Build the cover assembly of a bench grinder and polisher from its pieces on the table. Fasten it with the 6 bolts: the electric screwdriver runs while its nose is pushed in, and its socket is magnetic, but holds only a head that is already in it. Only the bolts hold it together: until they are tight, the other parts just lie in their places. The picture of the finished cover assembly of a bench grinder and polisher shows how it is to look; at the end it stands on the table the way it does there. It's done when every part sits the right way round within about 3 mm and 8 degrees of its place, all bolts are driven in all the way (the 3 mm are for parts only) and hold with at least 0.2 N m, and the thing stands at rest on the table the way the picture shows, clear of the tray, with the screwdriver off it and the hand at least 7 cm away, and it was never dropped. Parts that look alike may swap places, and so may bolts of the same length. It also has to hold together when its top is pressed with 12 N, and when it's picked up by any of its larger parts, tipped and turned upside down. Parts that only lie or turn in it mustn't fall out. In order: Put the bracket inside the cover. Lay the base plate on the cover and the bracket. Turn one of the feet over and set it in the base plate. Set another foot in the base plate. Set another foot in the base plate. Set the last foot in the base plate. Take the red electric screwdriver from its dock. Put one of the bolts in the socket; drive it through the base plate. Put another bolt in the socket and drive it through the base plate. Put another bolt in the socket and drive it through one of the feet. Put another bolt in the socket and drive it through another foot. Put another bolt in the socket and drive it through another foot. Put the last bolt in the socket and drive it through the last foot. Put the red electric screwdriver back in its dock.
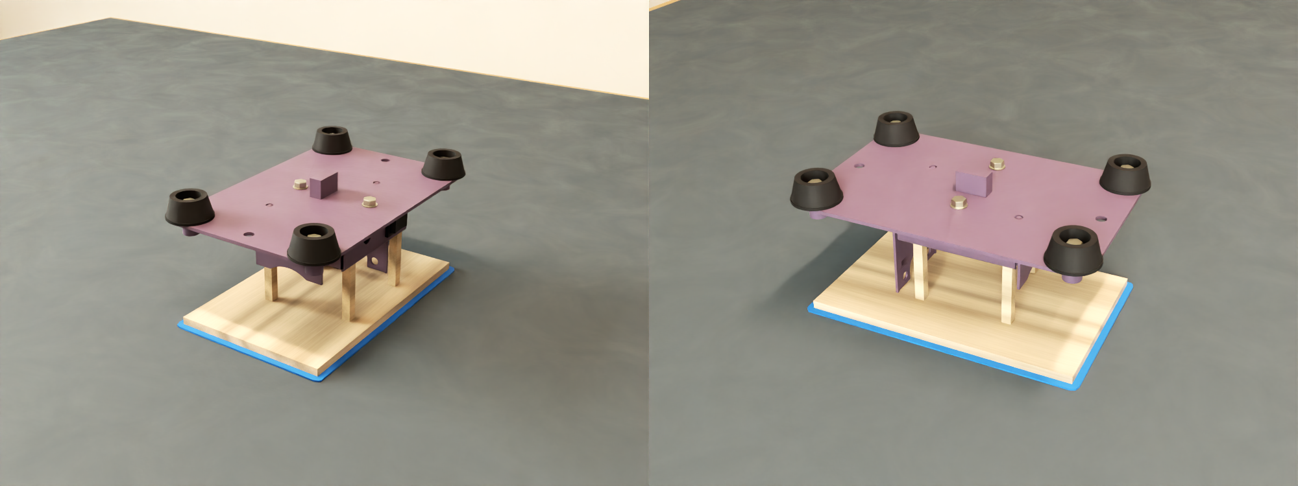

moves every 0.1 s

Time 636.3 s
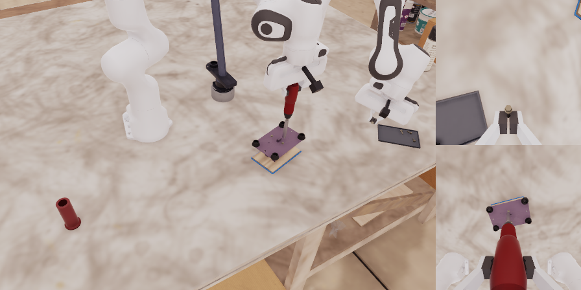C545 R558666476500600499413500451037e450574509 L644721506463591480415475546003e623583575

L477491496489509512500
L476491496489509512500
L476491497489509512500
L475491497488509512500
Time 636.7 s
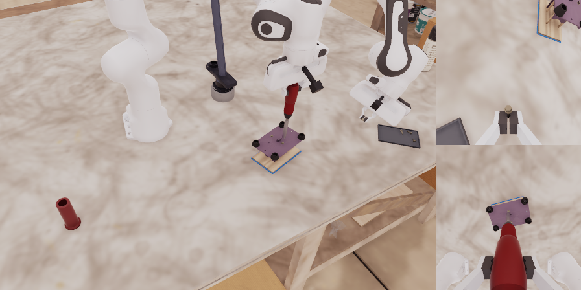C545 R558666476500600499413500451037e450574509 L633717505446579472427471562003e623583577

R502498501 L476491497488508512500
R506496503 L477491496488507511500
R513492508 L478491496487507511500
R521487512 L477491497486507511500
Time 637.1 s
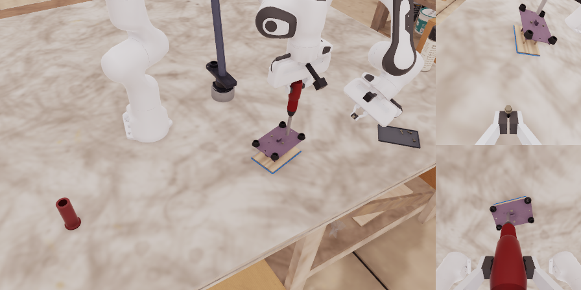C545 R561665477500600499413500451037e452575508 L624714503433566466437473573003e625583579

R529483515 L477491496486506511500
R535481518 L476490496486506511500
R537481521 L476489496486506511500
R535482522 L477489496486505510500
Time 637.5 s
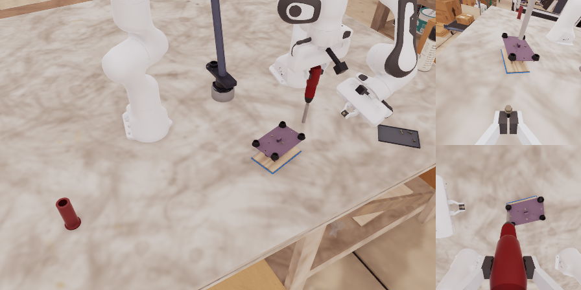C545 R577656486500600499413499451037e460577505 L613709501420545461449483585003e629585580

R536481522 L478490497485504510500
R538479522 L478490498485504510500
R539480521 L480491498486503510500
R538481521501500499500 L482493497488503508500
